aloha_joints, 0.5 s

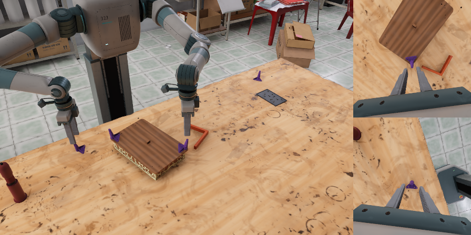R joints 73 74 -92 129 -105 79 -3, 425 -386 841, 0 0 -100, -86 50 0, 49. L joints 79 3 -70 55 -112 99 -75, 744 0 927, 0 1 -100, -84 54 0, 30. Torso joints 706. Base. Camera 1458 -525 1684, -66 44 -62, 55 83 0
[1.374, 0.045, -1.221, 0.954, -1.949, 1.731, -1.302, 0.24, 1.271, 1.287, -1.602, 2.246, -1.841, 1.374, -0.058, 0.39, 0.706, 0.000, 0.000, 0.000]

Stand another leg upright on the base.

[1.374, 0.045, -1.221, 0.953, -1.949, 1.731, -1.302, 0.24, 1.244, 1.285, -1.618, 2.226, -1.870, 1.343, -0.131, 0.27, 0.706, 0.000, 0.000, 0.000]
